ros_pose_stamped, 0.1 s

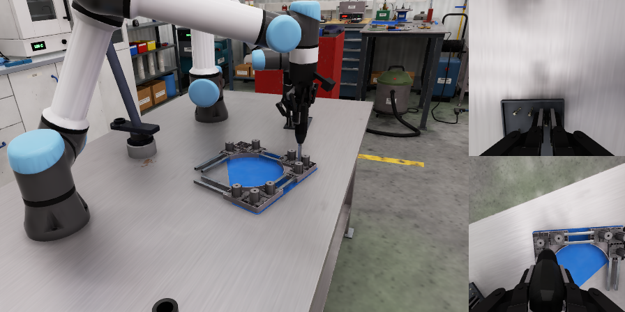R 556 57 947, -1 1 -100, -34 -94 -1, 34. L 430 412 789, 1 -5 -100, -100 -7 -1, 8. Camera 791 -895 1283, -39 81 -43, 91 41 -4
right_pose: {position: {x: 0.5557, y: 0.0569, z: 0.9473}, orientation: {x: -0.985, y: 0.174, z: 0.005, w: 0.007}}
right_gripper: {position: 0.0344}
left_pose: {position: {x: 0.4298, y: 0.4122, z: 0.7886}, orientation: {x: 0.731, y: -0.682, z: 0.021, w: 0.015}}
left_gripper: {position: 0.0077}

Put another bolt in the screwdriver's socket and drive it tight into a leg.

right_pose: {position: {x: 0.5554, y: 0.0568, z: 0.9442}, orientation: {x: -0.985, y: 0.174, z: 0.005, w: 0.008}}
right_gripper: {position: 0.0246}
left_pose: {position: {x: 0.4298, y: 0.4122, z: 0.7857}, orientation: {x: 0.731, y: -0.682, z: 0.022, w: 0.016}}
left_gripper: {position: 0.0000}
